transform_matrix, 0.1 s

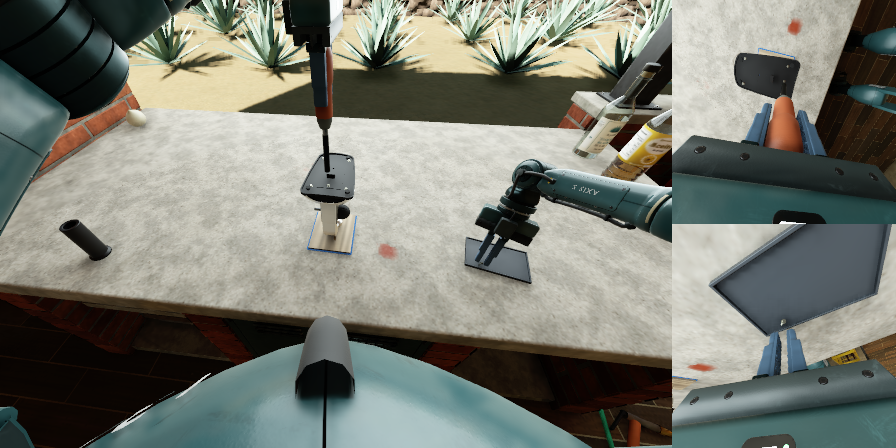R 456 -368 33, -34 27 -90, -61 -79 -1, 10. L 540 5 383, 0 -2 -100, -98 19 -1, 34. Base. Camera 109 -2 535, 68 -2 -73, -3 -100 0
right matrix: 0.718 -0.609 -0.337 0.456 -0.544 -0.793 0.273 -0.368 -0.434 -0.013 -0.901 0.033; gripper: 0.010
left matrix: -0.186 -0.982 0.004 0.540 -0.982 0.186 -0.018 0.005 0.017 -0.007 -1.000 0.383; gripper: 0.034
base: 0.000 0.000 0.000

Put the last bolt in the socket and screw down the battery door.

right matrix: 0.684 -0.656 -0.320 0.456 -0.587 -0.755 0.293 -0.367 -0.434 -0.013 -0.901 0.028
left matrix: -0.186 -0.983 0.004 0.540 -0.982 0.186 -0.018 0.005 0.017 -0.007 -1.000 0.384; gripper: 0.000
